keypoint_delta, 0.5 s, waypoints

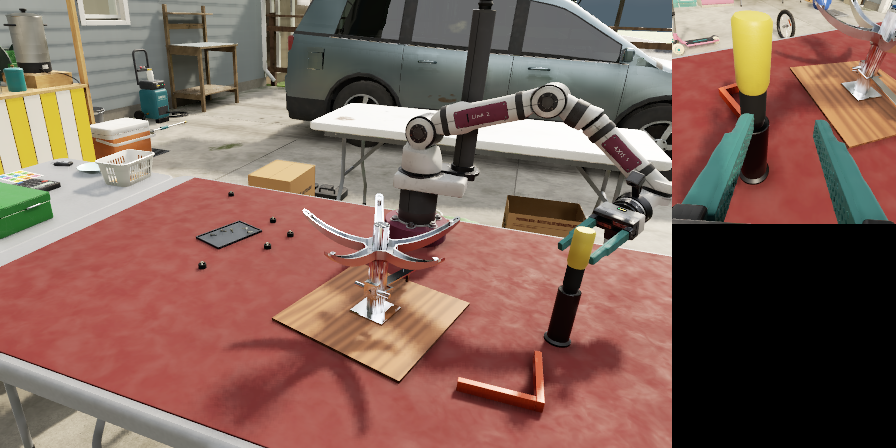R 471 396 810, -80 35 -48, -52 -1 85, 52. Camera 557, 1 40 92, 100 -3 0

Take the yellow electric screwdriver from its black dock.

R508521476507498494503499491
